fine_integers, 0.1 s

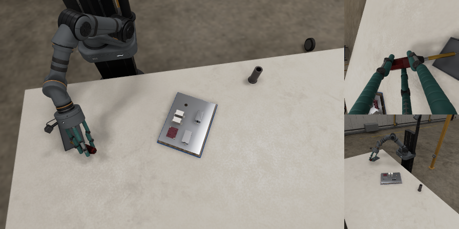R 646 -61 81, 64 11 -76, -8 -97 -22, 45. Base. Camera 935 288 1002, -40 4 -92, 14 99 -2
64635,-6109,8051,-27807,2303,-9978,4522,0,0,0

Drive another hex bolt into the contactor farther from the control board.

64293,-6647,8047,-27763,2327,-9988,2996,3,5,-2
